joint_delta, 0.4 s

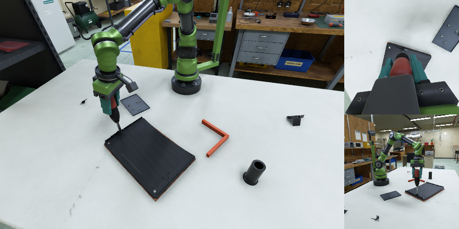R joints 35 28 -36 91 -14 70 47, 181 -429 166, -14 -17 -97, -71 71 -2, 41. Camera 678 -441 542, -65 33 -69, 47 88 -2

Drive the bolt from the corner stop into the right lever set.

R498501500504502495504490
